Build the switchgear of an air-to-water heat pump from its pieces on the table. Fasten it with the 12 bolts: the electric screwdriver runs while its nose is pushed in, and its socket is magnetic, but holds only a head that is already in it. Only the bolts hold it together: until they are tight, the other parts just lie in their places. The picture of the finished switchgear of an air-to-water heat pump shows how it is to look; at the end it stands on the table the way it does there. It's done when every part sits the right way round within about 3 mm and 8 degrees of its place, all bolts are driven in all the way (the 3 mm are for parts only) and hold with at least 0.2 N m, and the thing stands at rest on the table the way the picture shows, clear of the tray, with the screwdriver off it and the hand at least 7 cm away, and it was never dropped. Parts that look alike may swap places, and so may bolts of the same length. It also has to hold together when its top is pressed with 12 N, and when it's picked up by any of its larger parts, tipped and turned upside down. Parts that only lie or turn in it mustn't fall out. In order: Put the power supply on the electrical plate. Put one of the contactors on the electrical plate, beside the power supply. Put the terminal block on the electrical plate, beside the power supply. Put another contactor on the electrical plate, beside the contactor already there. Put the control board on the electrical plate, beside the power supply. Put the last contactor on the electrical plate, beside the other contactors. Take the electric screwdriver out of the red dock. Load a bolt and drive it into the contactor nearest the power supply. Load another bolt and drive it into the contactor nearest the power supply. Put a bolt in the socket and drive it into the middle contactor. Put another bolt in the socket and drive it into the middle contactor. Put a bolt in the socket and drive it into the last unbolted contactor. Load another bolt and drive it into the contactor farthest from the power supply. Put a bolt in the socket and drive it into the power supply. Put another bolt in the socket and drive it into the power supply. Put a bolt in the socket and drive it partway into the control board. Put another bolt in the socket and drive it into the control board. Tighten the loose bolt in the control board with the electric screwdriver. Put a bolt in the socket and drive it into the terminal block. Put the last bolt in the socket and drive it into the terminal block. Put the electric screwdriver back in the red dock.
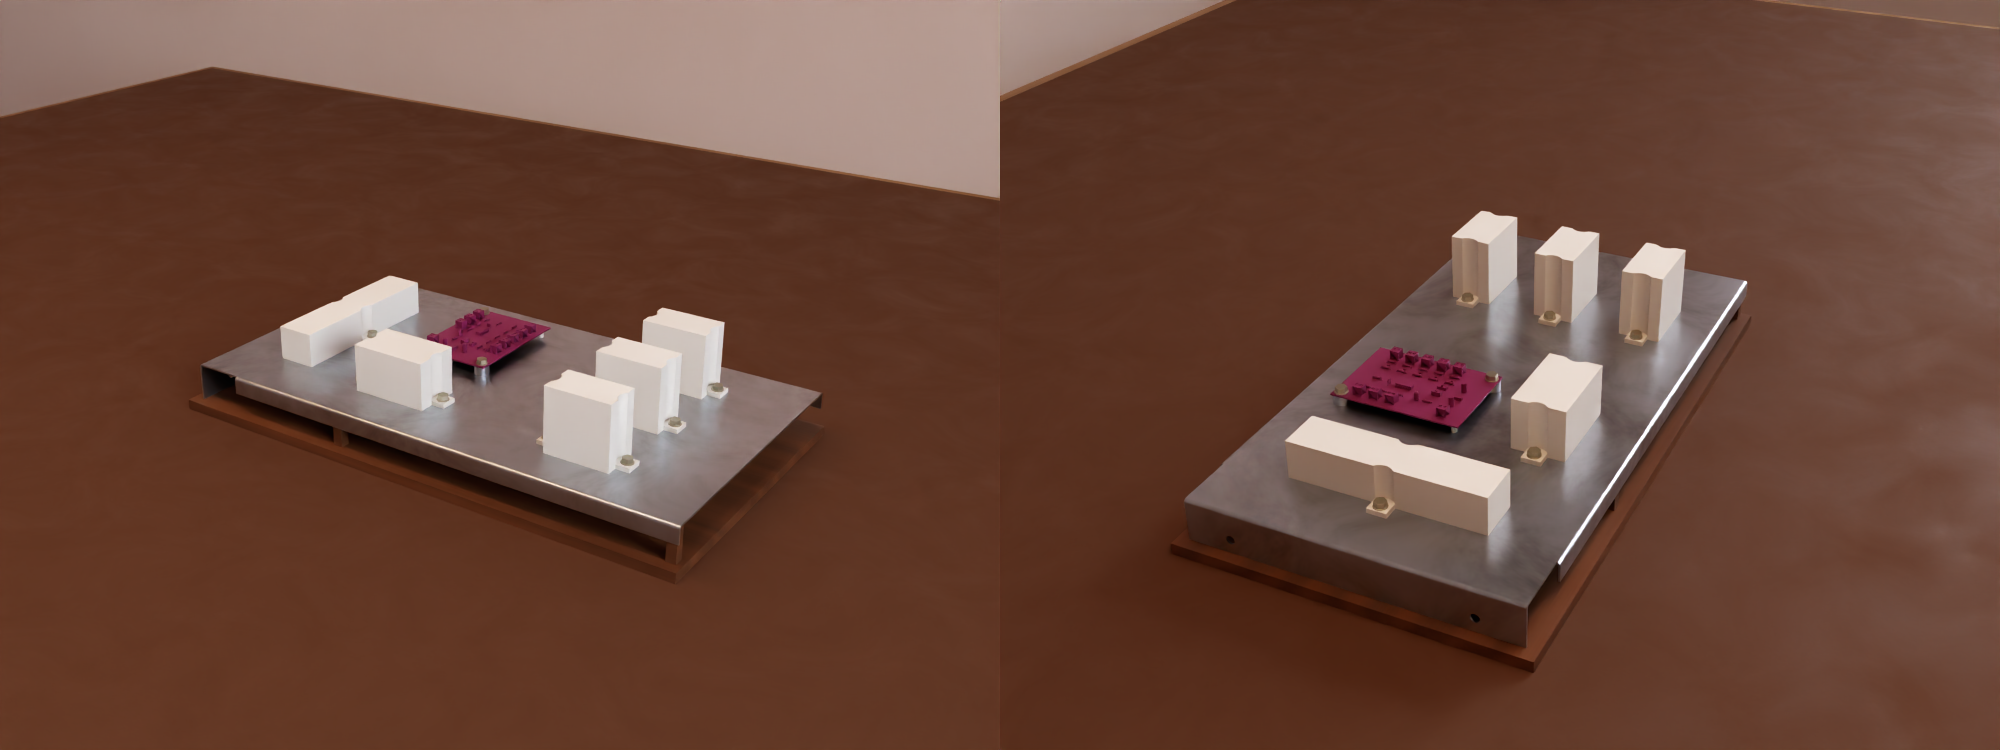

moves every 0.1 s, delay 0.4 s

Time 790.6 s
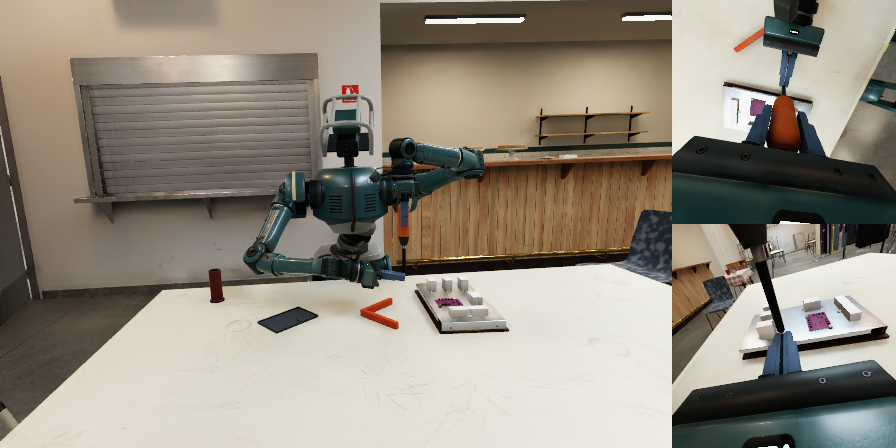C511 R548596531598521504504500400002e432588570 L546554530502600501500499600034e609515570

L499501502
L499497501
L498497501
hold
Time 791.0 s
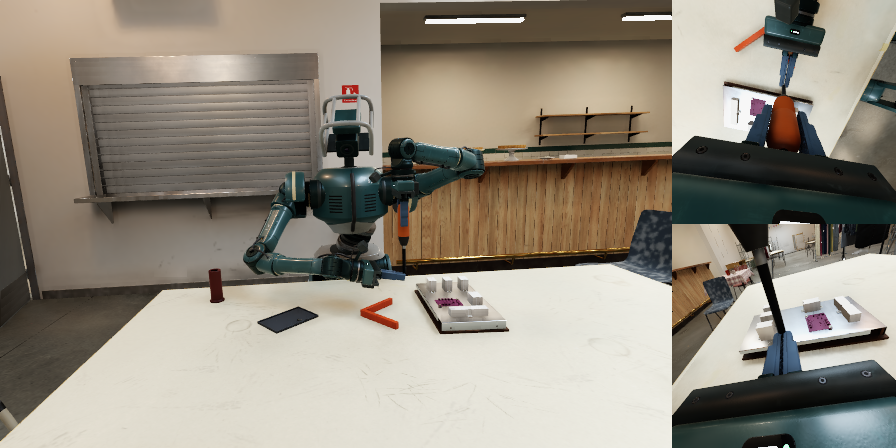C511 R548596531598521503503500400002e432588570 L546554530503600501500499600034e609515570

hold
hold
hold
hold
